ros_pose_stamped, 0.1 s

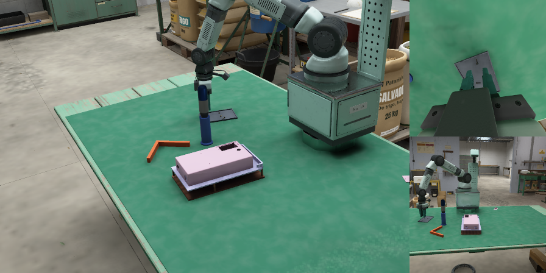R 275 -440 53, 0 -1 -100, -45 -89 0, 24. Camera 1069 1182 854, -38 -80 -46, -88 46 -8
pose: {position: {x: 0.2748, y: -0.4396, z: 0.0533}, orientation: {x: 0.972, y: -0.234, z: 0.002, w: 0.002}}
gripper: {position: 0.0236}

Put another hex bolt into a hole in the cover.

pose: {position: {x: 0.2748, y: -0.4396, z: 0.0503}, orientation: {x: 0.972, y: -0.234, z: 0.002, w: 0.002}}
gripper: {position: 0.0116}
